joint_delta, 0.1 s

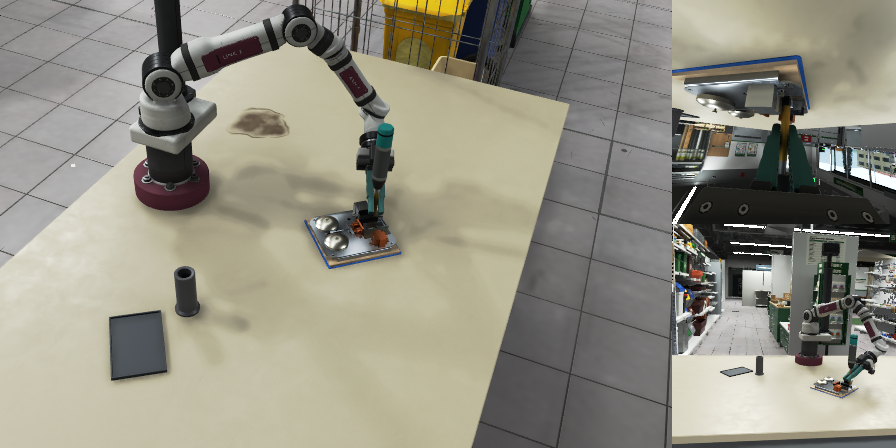R joints -34 64 81 -89 84 119, 474 66 821, 35 -79 -50, 91 41 -1, 10. Camera 786 -1160 1820, -24 73 -64, 93 36 7

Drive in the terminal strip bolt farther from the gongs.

R502512470512526480491
